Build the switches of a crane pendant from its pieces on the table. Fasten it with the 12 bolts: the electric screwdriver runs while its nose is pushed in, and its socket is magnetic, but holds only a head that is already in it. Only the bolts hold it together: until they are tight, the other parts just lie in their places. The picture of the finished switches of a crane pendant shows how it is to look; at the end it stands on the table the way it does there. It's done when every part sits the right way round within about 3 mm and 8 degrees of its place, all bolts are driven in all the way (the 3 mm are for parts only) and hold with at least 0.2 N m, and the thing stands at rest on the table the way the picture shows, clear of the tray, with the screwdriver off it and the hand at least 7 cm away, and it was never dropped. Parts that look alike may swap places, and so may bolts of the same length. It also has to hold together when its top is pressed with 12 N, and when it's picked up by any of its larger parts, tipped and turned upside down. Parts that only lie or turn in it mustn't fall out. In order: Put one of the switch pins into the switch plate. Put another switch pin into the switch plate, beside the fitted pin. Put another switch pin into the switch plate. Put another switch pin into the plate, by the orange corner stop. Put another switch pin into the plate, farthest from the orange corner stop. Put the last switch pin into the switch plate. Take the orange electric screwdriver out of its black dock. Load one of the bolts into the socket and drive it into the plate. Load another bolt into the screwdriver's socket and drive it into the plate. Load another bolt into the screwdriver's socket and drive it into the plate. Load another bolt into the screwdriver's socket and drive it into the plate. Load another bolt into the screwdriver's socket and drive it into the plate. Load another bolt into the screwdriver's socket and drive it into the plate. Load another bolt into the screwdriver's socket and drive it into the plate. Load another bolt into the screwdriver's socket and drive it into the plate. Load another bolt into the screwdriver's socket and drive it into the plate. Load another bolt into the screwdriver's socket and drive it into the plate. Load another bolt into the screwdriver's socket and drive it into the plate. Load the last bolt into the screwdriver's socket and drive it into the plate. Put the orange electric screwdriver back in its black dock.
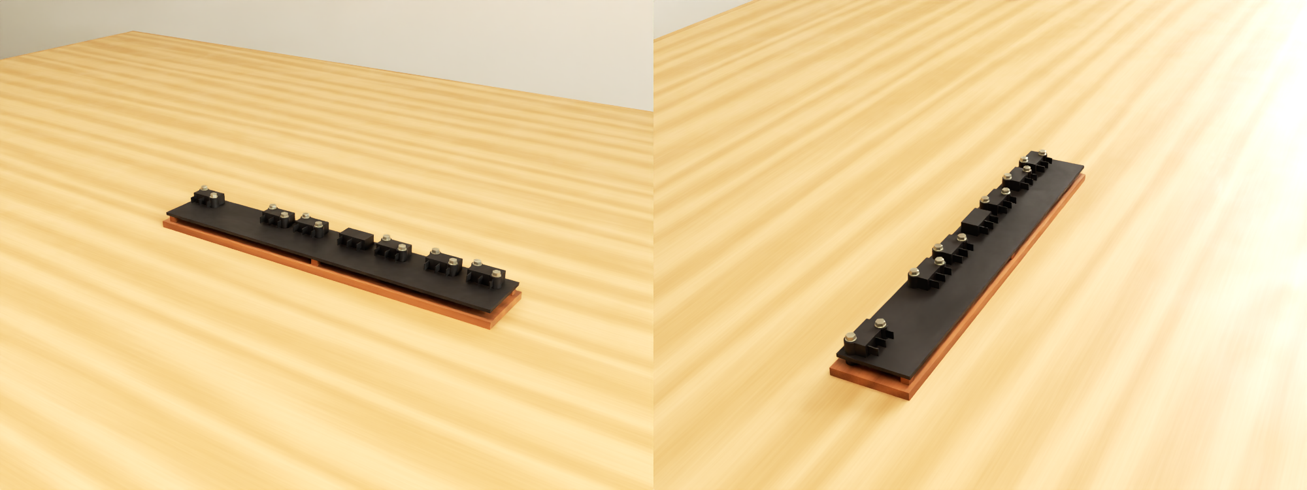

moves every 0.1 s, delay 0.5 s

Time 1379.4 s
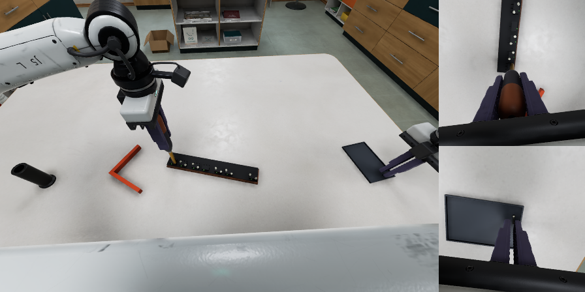C556 R638626308500600500524500403007e638532238 L463592316500600500505500400032e395534286

R500504500
hold
hold
hold
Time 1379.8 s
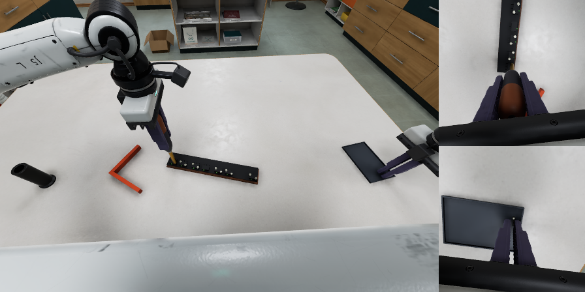C556 R638628308500600500524500403007e638533238 L463592316500600500505500400032e395534286

hold
hold
R500502500500499500493
hold
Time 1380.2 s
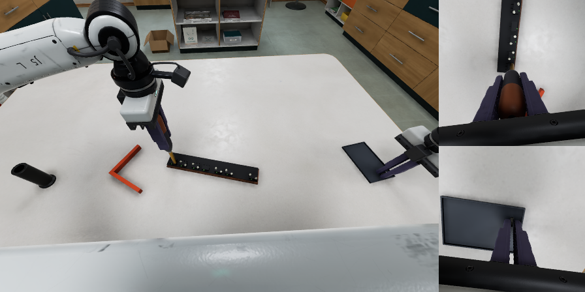C556 R638629308500600500524500403007e638534239 L463592316500600500505500400032e395534286

hold
hold
hold
hold
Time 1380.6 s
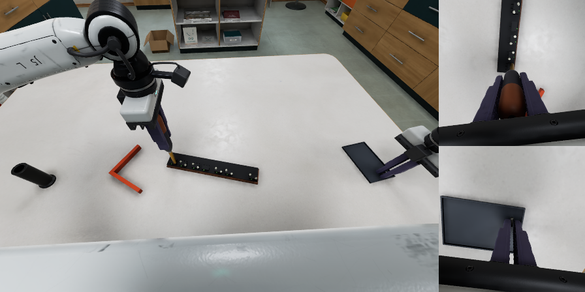C556 R638629308500600500524500403007e638534239 L463592316500600500505500400032e395534286

hold
hold
hold
hold
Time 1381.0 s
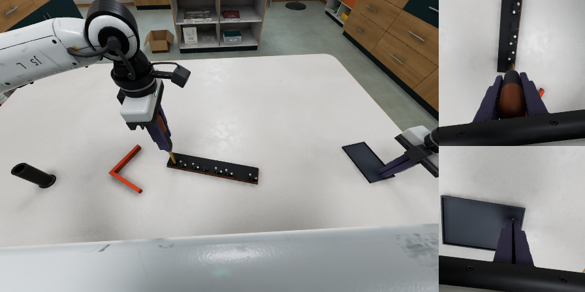C556 R638629308500600500525500403002e638534239 L463592316500600500505500400032e395534286

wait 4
R500500500
R500497500
R499491500
R499484500
R491485501500495502500
R479490501500489504500
R465495502502482505500
R454497502503477506500
R449497503504474507500
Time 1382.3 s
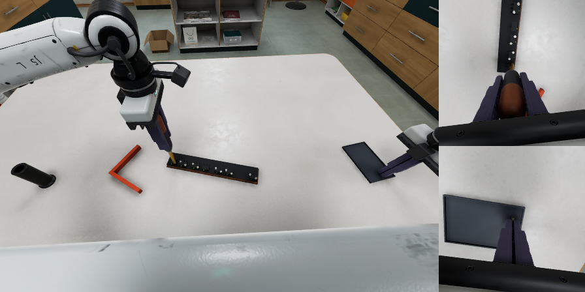C556 R638626308500600500525500403002e638533238 L463592316499600500505500400032e395534286

R447497504504473508500
R446497503505473508500
R446498503506473508500
R446498504507473507500
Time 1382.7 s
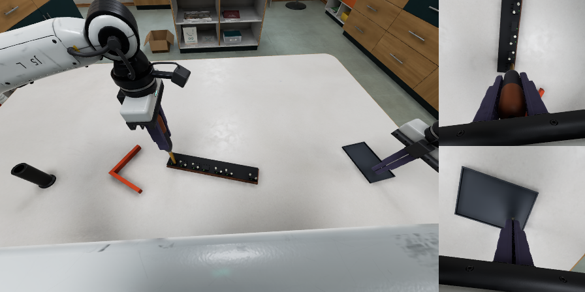C556 R626622309494600501544504410002e638532237 L463592316499600500505500400032e395534286

R446497505508473507500
R446496505509474507500
R447496505510474507500e496510516
R448497504510474506500
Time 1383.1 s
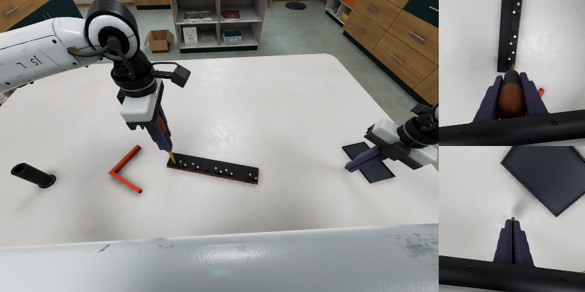C556 R603621310483598504575516436002e638534239 L463592316499600500505500400032e395534286

R447496504511475506500
R447497504512475506500
R447497505513475506500
R446497505513476506500e489516524
